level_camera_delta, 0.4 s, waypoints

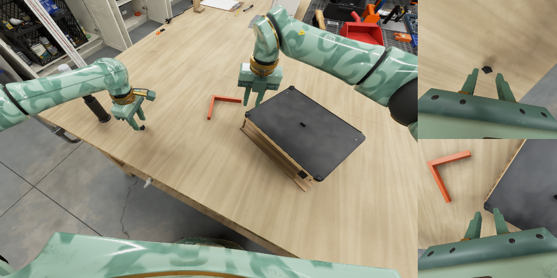R 140 376 390, 0 100 0, 99 0 -16, 27. L -264 477 387, -1 100 0, -22 0 -97, 40. Base. Camera 1277, 0 84 55, 100 0 0

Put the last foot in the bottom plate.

R500500500 L501526499500500500500
